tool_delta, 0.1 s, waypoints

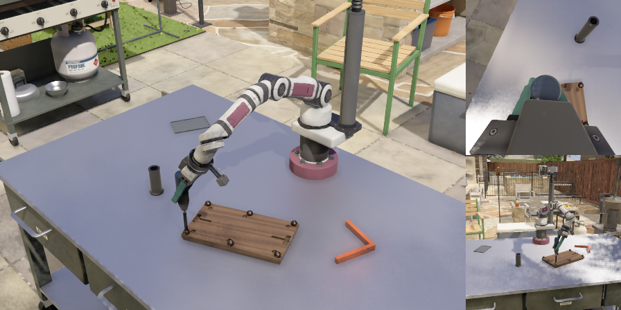R -180 951 1341, -42 87 26, 53 0 85, 34. Camera 1114, -2 52 85, 100 3 0

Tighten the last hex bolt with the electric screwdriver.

R498501504499501501466
